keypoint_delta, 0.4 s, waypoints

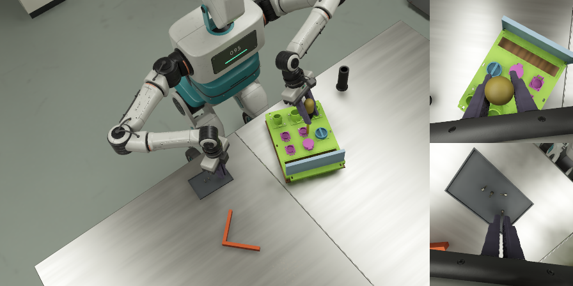R -198 1631 866, 4 100 -2, 44 0 90, 6. L 140 1497 1002, 30 93 -24, -63 0 -78, 35. Base. Camera 1663, -12 85 52, 99 14 0

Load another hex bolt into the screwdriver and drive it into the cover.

R500500500498501495502501503 L500505500507499508493499491 B500500500
